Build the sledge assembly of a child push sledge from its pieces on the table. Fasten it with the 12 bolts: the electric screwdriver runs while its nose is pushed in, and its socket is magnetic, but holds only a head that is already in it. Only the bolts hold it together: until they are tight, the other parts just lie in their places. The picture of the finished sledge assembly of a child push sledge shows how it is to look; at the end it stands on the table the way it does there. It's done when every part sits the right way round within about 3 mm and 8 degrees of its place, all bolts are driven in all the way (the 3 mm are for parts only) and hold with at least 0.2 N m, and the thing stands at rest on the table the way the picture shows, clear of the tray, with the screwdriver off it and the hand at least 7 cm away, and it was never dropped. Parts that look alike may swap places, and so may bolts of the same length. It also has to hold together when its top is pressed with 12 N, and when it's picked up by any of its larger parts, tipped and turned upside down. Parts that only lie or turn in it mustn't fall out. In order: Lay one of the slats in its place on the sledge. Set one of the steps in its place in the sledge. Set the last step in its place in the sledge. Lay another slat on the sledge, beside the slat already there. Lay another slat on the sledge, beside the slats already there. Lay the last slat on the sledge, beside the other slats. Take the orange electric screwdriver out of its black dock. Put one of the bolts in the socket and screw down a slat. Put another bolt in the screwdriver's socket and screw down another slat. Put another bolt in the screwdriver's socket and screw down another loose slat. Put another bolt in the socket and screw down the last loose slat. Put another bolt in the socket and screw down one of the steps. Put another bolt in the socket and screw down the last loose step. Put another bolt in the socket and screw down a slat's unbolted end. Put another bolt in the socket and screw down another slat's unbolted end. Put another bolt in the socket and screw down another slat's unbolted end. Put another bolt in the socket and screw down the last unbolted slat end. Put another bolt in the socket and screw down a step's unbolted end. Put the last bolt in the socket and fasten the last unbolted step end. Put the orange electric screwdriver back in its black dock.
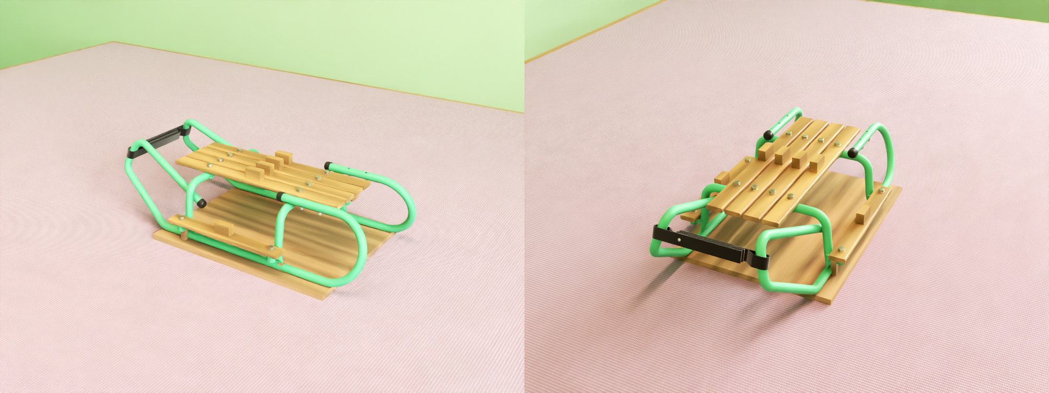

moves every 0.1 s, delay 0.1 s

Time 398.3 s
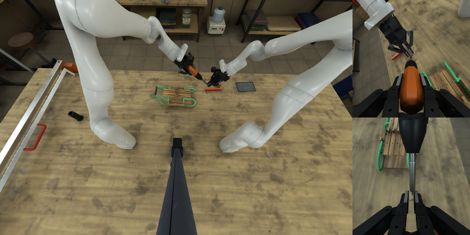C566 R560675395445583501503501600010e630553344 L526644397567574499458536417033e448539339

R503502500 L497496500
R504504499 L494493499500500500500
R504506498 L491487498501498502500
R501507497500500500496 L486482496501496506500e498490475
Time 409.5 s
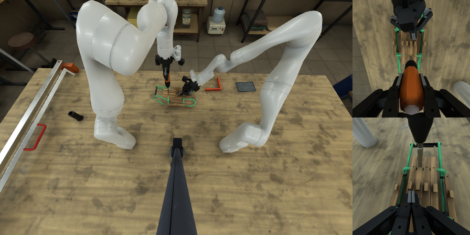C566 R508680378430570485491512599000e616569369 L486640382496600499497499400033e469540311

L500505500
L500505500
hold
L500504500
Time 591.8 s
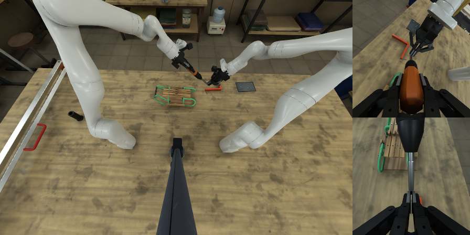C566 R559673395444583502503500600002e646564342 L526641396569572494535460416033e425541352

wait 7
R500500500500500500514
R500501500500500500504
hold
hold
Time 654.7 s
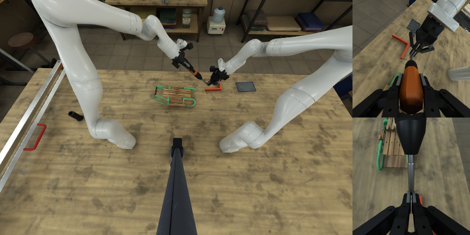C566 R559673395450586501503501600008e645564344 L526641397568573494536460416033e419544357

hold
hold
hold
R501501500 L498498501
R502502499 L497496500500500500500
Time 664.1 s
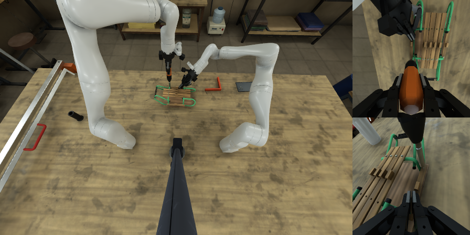C566 R509690402435565459473531591003e617610388 L488651404496600500498500400033e437544354

L500502500
L500502500
L500503500
L500505500
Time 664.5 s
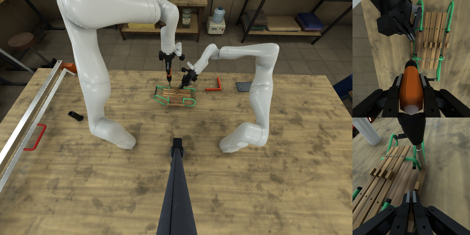C566 R509690402435565459473531591003e617610388 L488651404496600500498500400033e437544354

hold
L500504500
L500504500
hold
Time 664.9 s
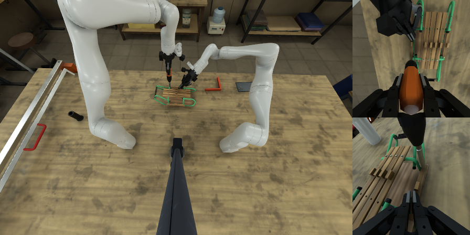C566 R509690402435565459473531591003e617610388 L488651404495600500498500400033e437544354

hold
hold
hold
L500504500
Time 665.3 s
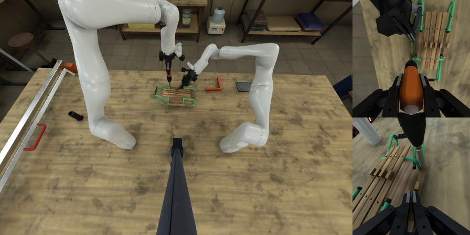C566 R509690402435565459473531591003e617610388 L488651404495600500498500400033e437544354

hold
hold
hold
hold
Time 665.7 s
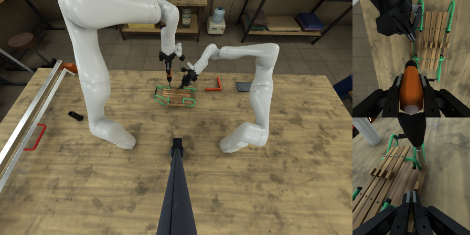C566 R509690402435564459473531591003e617610388 L488652404495600500498500400033e437544354

L499504500
hold
L499504499
hold
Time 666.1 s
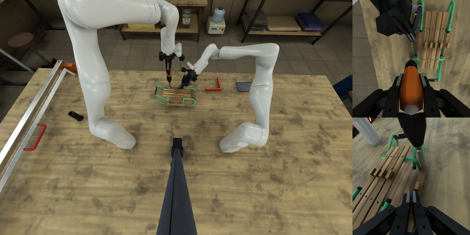C566 R509690402435564459473531591003e617610388 L488652404496600500498500400033e437544354

L500504499
hold
hold
hold
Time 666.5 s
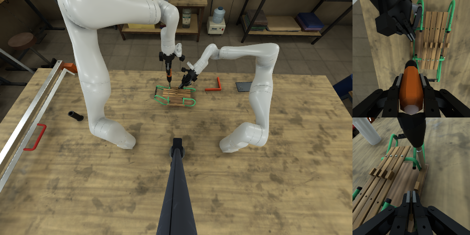C566 R509690403435564459473531591002e617610388 L488652404495600500498500400033e437544354

L500504500
hold
L500505500
hold
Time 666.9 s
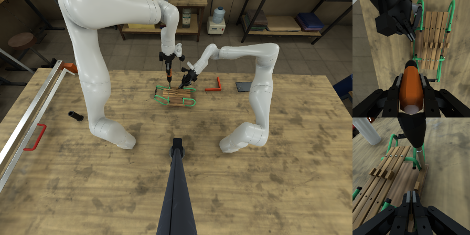C566 R509690403435564459473531591002e617610388 L488652404495600500498500400033e437544354

hold
L500504499
hold
hold
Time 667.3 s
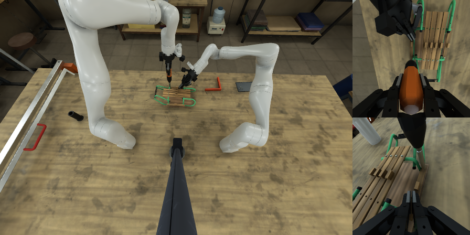C566 R509690403435564459473531591002e617610388 L488652404495600500498500400033e437544354

L500505500
hold
hold
hold
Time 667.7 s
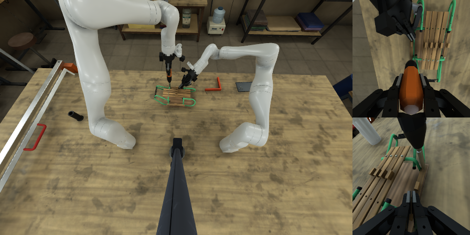C566 R509690403435564459473531591002e617610388 L488653404495600500498500400033e437544354

hold
hold
hold
L500505500
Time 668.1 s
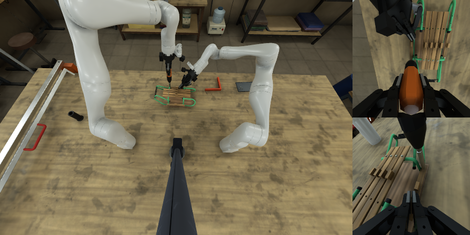C566 R509690403435564459473531591002e617610388 L488653404495600500498500400033e437544354

hold
hold
L499504499
hold
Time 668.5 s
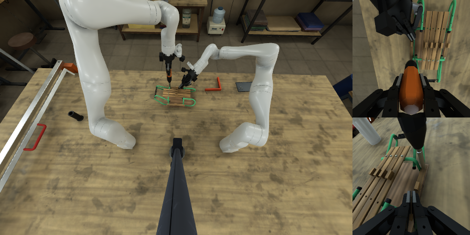C566 R509690403435564459473531591002e617610388 L488653404496600500499500400033e437544355

L500504499
hold
hold
hold
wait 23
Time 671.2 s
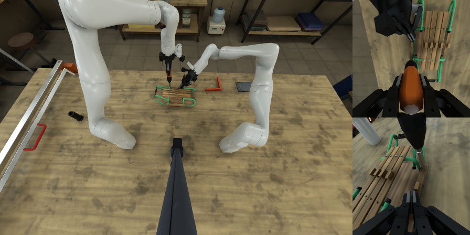C566 R509690403435564459473531591002e617610388 L488653404496600500498500400033e437544354

hold
hold
hold
hold
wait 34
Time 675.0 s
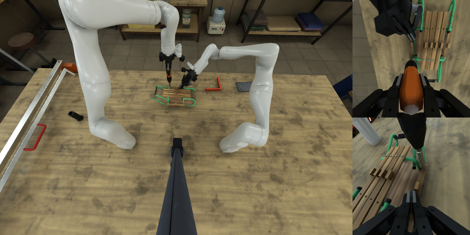C566 R509690403435564459473531591002e617610388 L488653404496600500498500400033e437544354

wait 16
L500502500
L500501500
L500499500
L499498499
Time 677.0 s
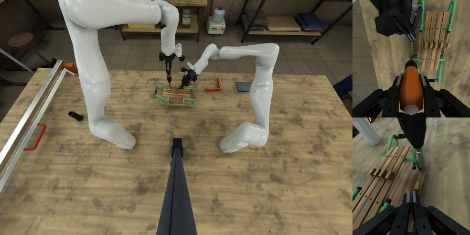C566 R509690403435564459473531591002e617610388 L488652404495600500498500400033e437544354

L499495499
R500506496 L500493500
R500504496 L500488500
R500499496 L500483500
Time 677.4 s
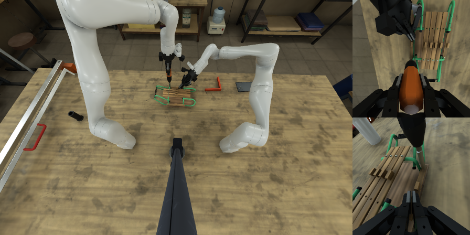C566 R509690402435565459473531591002e617610388 L487650404495600500498500400033e437543353

R501494497 L501481500
R504489500501498499500 L501475500
R510485504501497498508 L501471500500501500500
R521488510502494497500 L505472500502503497500
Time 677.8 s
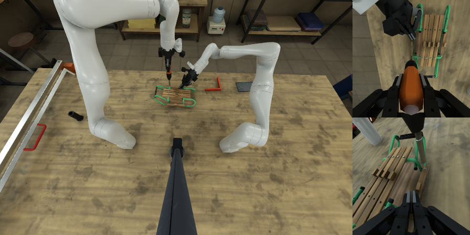C566 R511686402437566458471530591002e617606387 L488640403496600500497500400033e436542351

R532494515502491496500 L511479499504506494500
R542499520503488494500 L520487498507511489500
R547503521504487493500 L528495496508514486500
R547503519504487493500 L531502494508515483500e472494494
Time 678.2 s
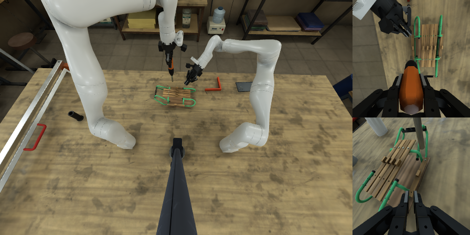C566 R528685410449572453460528587009e615605388 L495635403510599508484510402033e430538345

R545502516504487494500 L532506493507516481500e464500505
R543502512504487494500 L533507492506516480500
R543502510505487494500 L537508492504516478500e467510519
R544502509505486494500 L537509491502516478500
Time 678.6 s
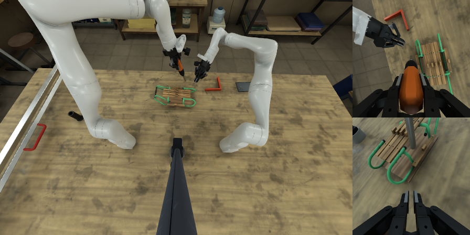C566 R545686415462578450449527582009e612605388 L508638400536593511468523408033e417539349

R549503509506485494500e501497499 L535509493501514478500
R554503508507484494500 L533508493500512480500
R555502509508484494500 L525506495499509485500
R553501509508483495500 L516502498498506489500
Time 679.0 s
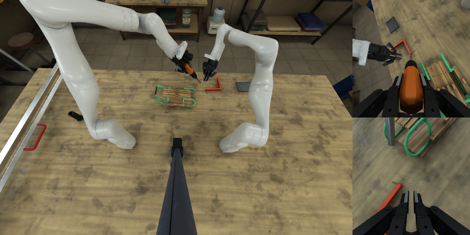C566 R568687420481586453432523570009e614602387 L523642396563577502459536416033e407550364

R554501507509483496500 L508500499
R556501504509483496500e524486487 L502500500
R555501503510484497500
R552502500509483498500 L499499500500500499500
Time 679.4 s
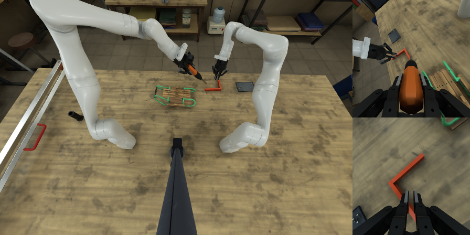C566 R591688422495592462418519554009e623597382 L525643396567574499459536417033e405553367

R554501498509483499500
R553500497510483499500
R554500496510483500500
R553500496510483501500e538489468
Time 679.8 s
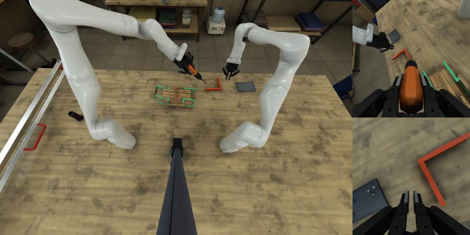C566 R614688421504597475407513534009e637589371 L525643396568574499459537417033e404553367

R553500496509483501500
R552500494509483502500
R549499491509483503500
R550500487509484503500
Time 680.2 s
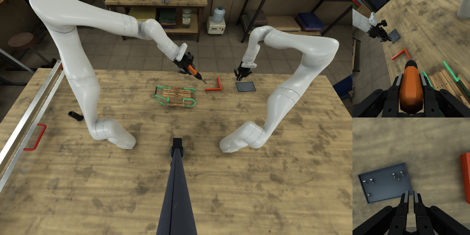C566 R633688419506599487401508514009e653586356 L525643396568574499459537417033e404553367

R544503486508484504500e537504457
R539506486507486504500
R530508488505490503500
R521508491503493502500e519512478
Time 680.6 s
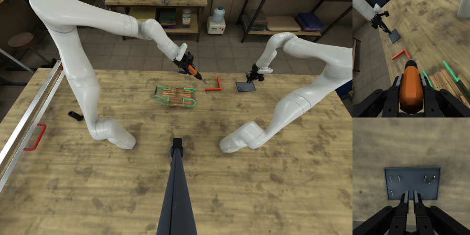C566 R652690413502600500400502491009e666588339 L525643396568574499459537417033e404553367

R512507494502496501500
R507507496e508510494
hold
hold
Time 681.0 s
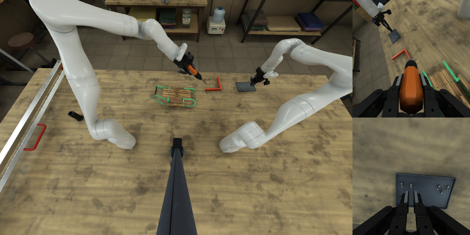C566 R655693411501600502401501488009e670592336 L525643396567574499459537417033e404553367

L500499500
hold
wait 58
R500502500
R500504500500499500500
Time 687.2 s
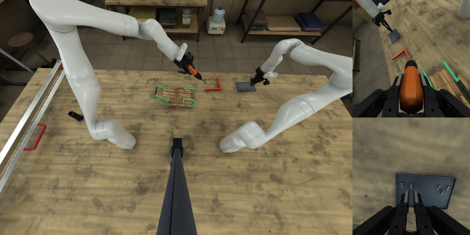C566 R655693412501600502401501488009e670592336 L525643396567574499459537417033e404553367

R500507500e503508501
R501509500500499500500
R501510500
R500509500
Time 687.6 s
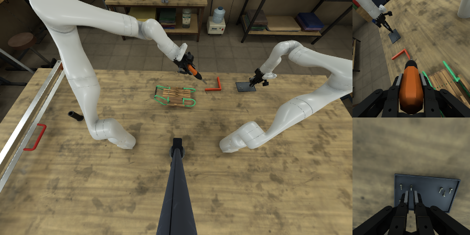C566 R656696412501600501401501487009e671595336 L525643396567574499459537417033e404553367

R499508500
R499506500
R500504500
R500502500
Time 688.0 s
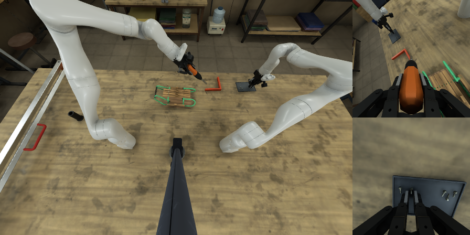C566 R655699412501600501401501487009e671597337 L525643396567574499459537417033e404553367

hold
R501501500500500500495
R501501500500500500495
R500501500500500500495
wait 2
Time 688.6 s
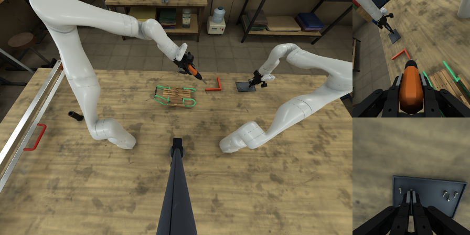C566 R656699412501600501401501487002e671597337 L525643396567574499459537417033e404553367

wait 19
R500500500
R500498500
R498495500499501500500
R491492499497506500500
R481490497494511500500
